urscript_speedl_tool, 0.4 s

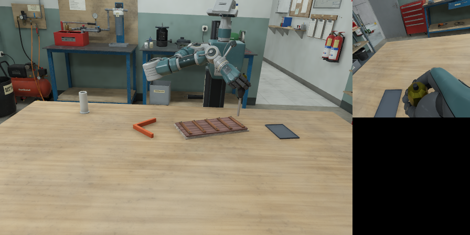R 344 325 1196, 76 65 3, 0 4 -100, 0, tips 15 40 122, 24 48 123, 6 50 123, -10 44 55, -22 42 51. Base. Camera 527, 2 38 92, 100 -4 0

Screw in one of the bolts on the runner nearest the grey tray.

speedl(in_tool([-0.031, -0.075, -0.007, 0.00, 0.00, 0.00]), a=5)
rq_move(255)
set_thumb([0.000, 0.000, 0.000])
set_index([0.000, 0.000, 0.000])
set_middle([0.000, 0.000, 0.000])
set_ring([0.000, 0.000, 0.000])
set_little([0.000, 0.000, 0.000])
set_base([0.000, 0.000, 0.000])
